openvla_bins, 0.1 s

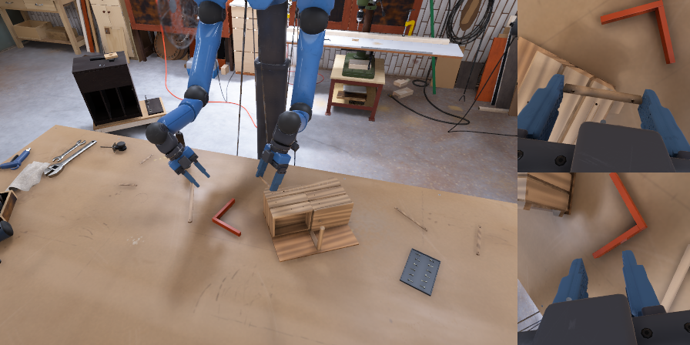R -209 24 1134, 60 70 39, -72 68 -12, 40. L 29 29 1098, -32 86 41, -52 -52 68, 82. Base. Camera 948, -1 -75 -67

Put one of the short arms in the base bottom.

111 133 134 121 116 131 107 133 133 125 136 123 116 206 128 128 128
